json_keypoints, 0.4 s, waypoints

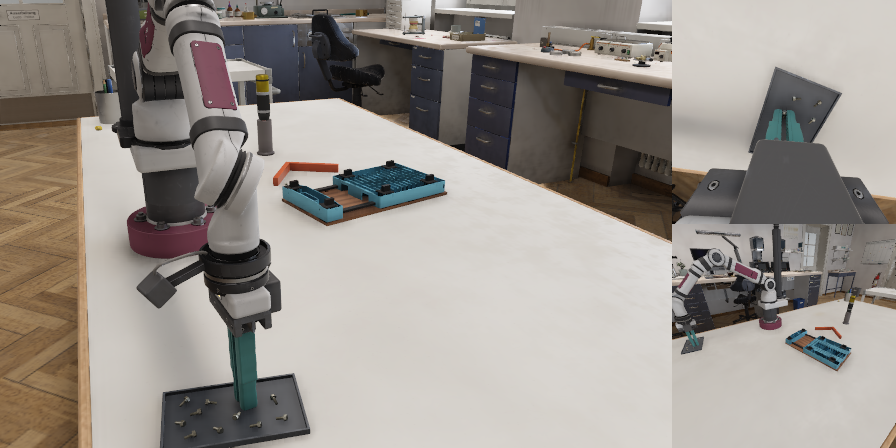R 0 -488 775, 0 0 -100, 11 -99 0, 6. Camera -106 -1009 1186, 35 86 -38, 93 -38 0
{"arm": {"points": [-0.5, -487.8, 895.1, -2.0, -474.9, 775.1, 1.0, -500.8, 775.1]}}

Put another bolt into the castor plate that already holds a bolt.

{"arm": {"points": [-0.5, -487.9, 895.0, -2.3, -471.5, 775.0, 1.4, -504.4, 775.0]}}
